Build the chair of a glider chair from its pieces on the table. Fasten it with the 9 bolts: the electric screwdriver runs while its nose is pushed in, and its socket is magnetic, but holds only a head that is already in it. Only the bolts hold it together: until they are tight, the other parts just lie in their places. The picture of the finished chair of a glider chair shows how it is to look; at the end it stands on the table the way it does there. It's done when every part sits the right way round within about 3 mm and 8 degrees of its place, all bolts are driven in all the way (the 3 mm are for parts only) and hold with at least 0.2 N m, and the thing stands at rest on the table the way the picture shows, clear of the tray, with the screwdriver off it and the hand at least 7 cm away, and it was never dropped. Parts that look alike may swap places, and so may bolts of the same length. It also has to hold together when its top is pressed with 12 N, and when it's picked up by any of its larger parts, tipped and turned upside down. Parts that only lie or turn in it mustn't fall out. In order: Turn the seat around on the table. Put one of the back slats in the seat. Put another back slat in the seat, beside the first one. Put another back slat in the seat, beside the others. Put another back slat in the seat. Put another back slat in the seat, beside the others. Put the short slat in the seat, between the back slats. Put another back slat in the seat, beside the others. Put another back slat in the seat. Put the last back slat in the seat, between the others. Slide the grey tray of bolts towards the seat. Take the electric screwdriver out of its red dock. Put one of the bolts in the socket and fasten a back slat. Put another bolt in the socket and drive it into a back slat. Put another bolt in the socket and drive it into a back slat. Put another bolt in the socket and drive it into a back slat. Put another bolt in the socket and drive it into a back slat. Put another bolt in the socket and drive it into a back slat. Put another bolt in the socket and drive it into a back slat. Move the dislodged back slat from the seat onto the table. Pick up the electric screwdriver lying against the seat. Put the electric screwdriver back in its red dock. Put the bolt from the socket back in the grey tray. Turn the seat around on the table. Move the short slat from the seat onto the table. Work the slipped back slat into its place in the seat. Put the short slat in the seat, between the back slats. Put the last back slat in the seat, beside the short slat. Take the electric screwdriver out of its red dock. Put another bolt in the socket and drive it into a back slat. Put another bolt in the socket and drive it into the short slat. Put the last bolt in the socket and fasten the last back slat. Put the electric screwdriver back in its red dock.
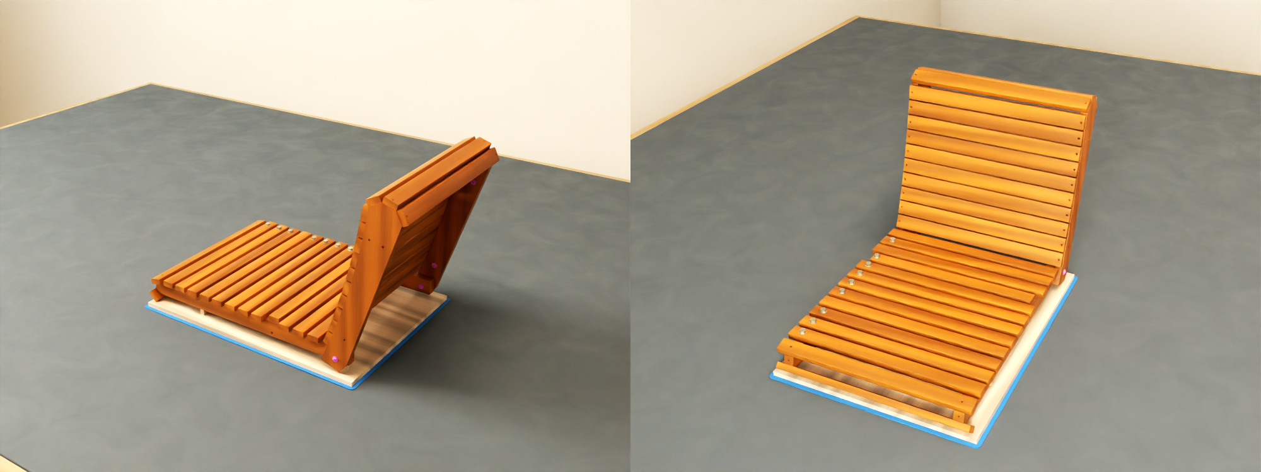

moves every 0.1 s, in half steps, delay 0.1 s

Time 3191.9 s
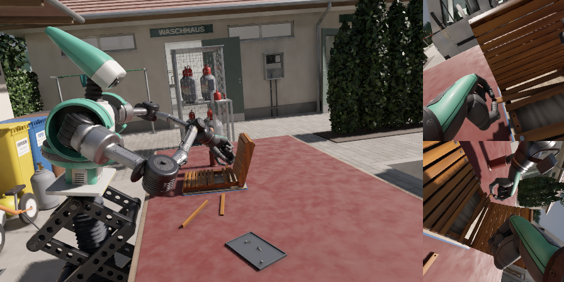C513 R514593539558578478521511597000t521544580i518546624m506543574r490540566l478538560e459569447 L512612585511595472401508487003t517467607i519443607m507455563r490457556l478458551e415542641

L494500498500490500500
L496500499500492500500
L497500498500494500500
hold
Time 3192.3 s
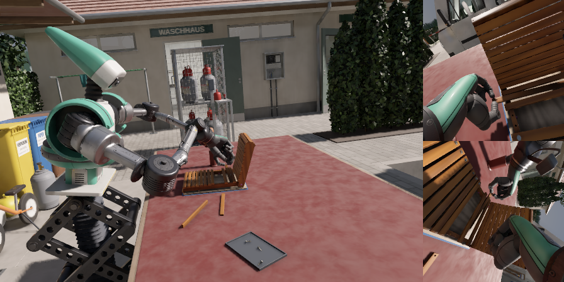C513 R514593539558578478521511597000t521544580i518546624m506543574r490540566l478538560e459569447 L511612585513595473402508480003t518467607i519443608m507455563r490457556l478458551e415543641

L498498499
hold
hold
hold
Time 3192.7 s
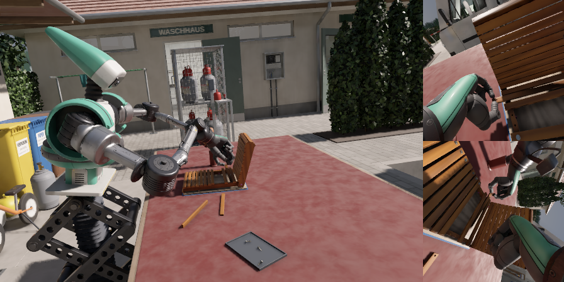C513 R514593539558578478521511597000t521544580i518546624m506543574r490540566l478538560e459569447 L511612585513595473402508480003t518467607i519443608m507455563r490457556l478458551e414543641

hold
hold
hold
hold
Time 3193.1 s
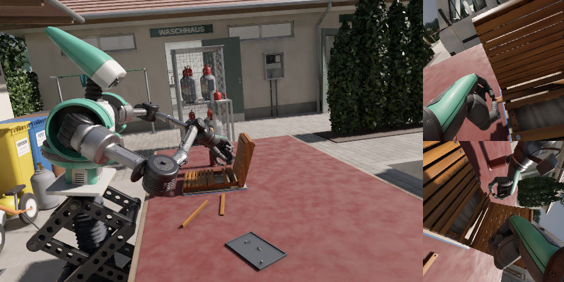C513 R514593539558578478521511597000t521544580i518546624m506543574r490540566l478538560e459569447 L511612585513595473402508480003t518467607i519443608m507455563r490457556l478458551e414543641

hold
hold
hold
hold
